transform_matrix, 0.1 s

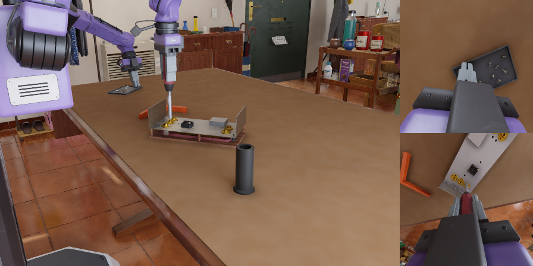R 414 -109 945, -1 1 -100, -5 -100 -1, 28. L 527 537 782, 5 -38 -93, -99 -12 0, 2. Base. Camera -7 -1072 1155, 45 82 -35, 88 -48 -2
right matrix: 0.999 -0.054 -0.007 0.414 -0.054 -0.999 0.007 -0.109 -0.008 -0.006 -1.000 0.945; gripper: 0.028
left matrix: 0.107 -0.993 0.046 0.527 -0.919 -0.117 -0.376 0.537 0.379 -0.002 -0.925 0.782; gripper: 0.002
base: 0.000 0.000 0.000

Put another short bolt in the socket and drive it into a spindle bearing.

right matrix: 0.995 -0.098 -0.007 0.448 -0.097 -0.995 0.007 -0.094 -0.008 -0.006 -1.000 0.965; gripper: 0.000
left matrix: 0.125 -0.991 0.049 0.528 -0.921 -0.134 -0.365 0.534 0.368 0.001 -0.930 0.794; gripper: 0.000
